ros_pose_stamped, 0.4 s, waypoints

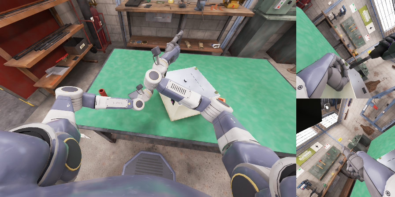R 629 -21 1145, 96 27 12, 25 -96 13, 0, tips 65 95 80, 22 35 63, 6 31 58, -11 28 52, -28 41 70. L 567 -39 954, 38 -92 11, -92 -38 0, 0, tips 17 -41 106, 19 -52 106, 7 -45 66, -10 -42 58, -21 -41 53. Base. Camera 106 10 1381, 57 7 -82, 13 -99 0
right_pose: {position: {x: 0.6288, y: -0.0214, z: 1.1455}, orientation: {x: -0.651, y: -0.134, z: -0.745, w: 0.052}}
right_gripper: {position: 0.0000}
right_thumb: {thumb_x: 0.0652, thumb_y: 0.0952, thumb_z: 0.0798}
right_index: {index_x: 0.0218, index_y: 0.0348, index_z: 0.0633}
right_middle: {middle_x: 0.0057, middle_y: 0.0310, middle_z: 0.0581}
right_ring: {ring_x: -0.0112, ring_y: 0.0277, ring_z: 0.0515}
right_little: {little_x: -0.0280, little_y: 0.0406, little_z: 0.0698}
left_pose: {position: {x: 0.5668, y: -0.0385, z: 0.9542}, orientation: {x: 0.557, y: -0.371, z: 0.618, w: 0.412}}
left_gripper: {position: 0.0000}
left_thumb: {thumb_x: 0.0175, thumb_y: -0.0412, thumb_z: 0.1056}
left_index: {index_x: 0.0194, index_y: -0.0523, index_z: 0.1063}
left_middle: {middle_x: 0.0067, middle_y: -0.0445, middle_z: 0.0655}
left_ring: {ring_x: -0.0100, ring_y: -0.0417, ring_z: 0.0581}
left_little: {little_x: -0.0215, little_y: -0.0410, little_z: 0.0532}
base: {forward: 0.0000, left: 0.0000, turn_left: 0.000}

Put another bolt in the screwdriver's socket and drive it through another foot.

right_pose: {position: {x: 0.6285, y: -0.0219, z: 1.1547}, orientation: {x: -0.652, y: -0.136, z: -0.745, w: 0.051}}
right_thumb: {thumb_x: 0.0645, thumb_y: 0.0956, thumb_z: 0.0793}
right_index: {index_x: 0.0218, index_y: 0.0356, index_z: 0.0615}
right_middle: {middle_x: 0.0056, middle_y: 0.0329, middle_z: 0.0577}
right_ring: {ring_x: -0.0115, ring_y: 0.0289, ring_z: 0.0509}
right_little: {little_x: -0.0280, little_y: 0.0406, little_z: 0.0684}
left_pose: {position: {x: 0.5669, y: -0.0384, z: 0.9540}, orientation: {x: 0.557, y: -0.371, z: 0.618, w: 0.412}}
left_thumb: {thumb_x: 0.0177, thumb_y: -0.0431, thumb_z: 0.1045}
left_index: {index_x: 0.0196, index_y: -0.0510, index_z: 0.1059}
left_middle: {middle_x: 0.0067, middle_y: -0.0446, middle_z: 0.0655}
left_ring: {ring_x: -0.0101, ring_y: -0.0418, ring_z: 0.0577}
left_little: {little_x: -0.0212, little_y: -0.0410, little_z: 0.0533}
base: {forward: 0.0000, left: 0.0002, turn_left: 0.000}
